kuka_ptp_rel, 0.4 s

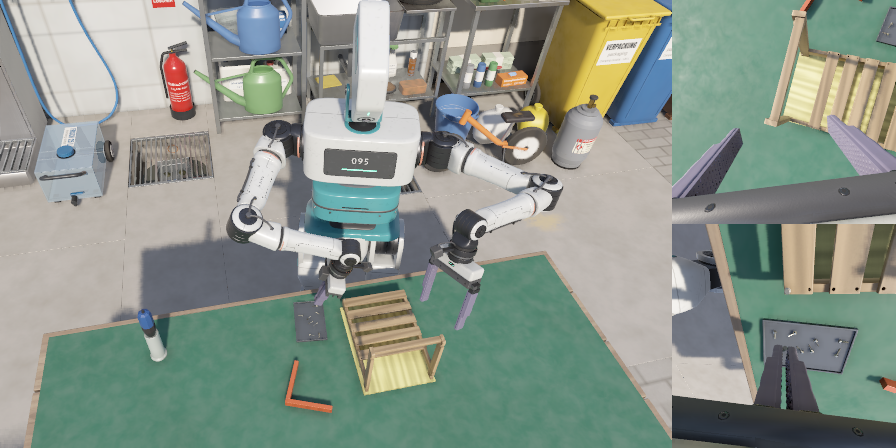R joints 80 14 -110 106 -101 90 0, 324 -95 70, -5 -32 -95, 99 8 -8, 6. L joints 92 59 -83 114 -95 83 2, 489 235 280, 29 -12 -95, -77 -62 -16, 116. Torso joints 409. Base. Camera 1306 -53 1395, -71 0 -71, -5 100 4

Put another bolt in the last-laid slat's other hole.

R: PTP_REL {A1 -1.90, A2 14.36, A3 6.94, A4 8.01, A5 -0.48, A6 -15.70, A7 -11.52}
R: GRIP(0.1)
